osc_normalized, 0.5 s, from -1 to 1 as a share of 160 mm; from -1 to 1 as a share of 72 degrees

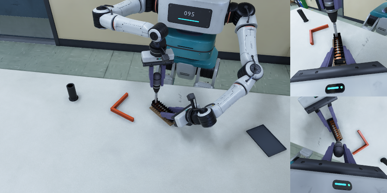R 439 -64 159, 1 1 -100, 47 -89 0, 35. L 478 3 29, -43 -70 -57, -85 52 0, 38. Base. Camera 1307 172 961, -67 -23 -70, -32 95 0

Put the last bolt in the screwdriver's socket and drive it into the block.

[0.022, 0.010, 0.003, 0.000, 0.000, 0.000, 0.60, 0.000, 0.000, 0.000, 0.000, 0.000, 0.000, 0.56, 0.000, 0.000, 0.000]
